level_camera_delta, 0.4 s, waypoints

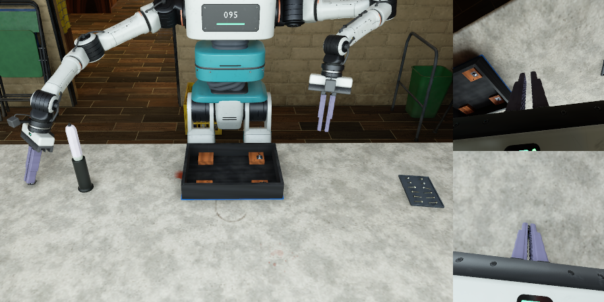R -630 758 977, -30 91 -30, -71 -1 70, 5. L 317 632 1088, -7 96 -26, 97 0 -25, 12. Base. Camera 781, 0 56 83, 100 0 0

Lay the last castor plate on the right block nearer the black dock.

R544474517500500499499 L500500500501500499500 B500500500
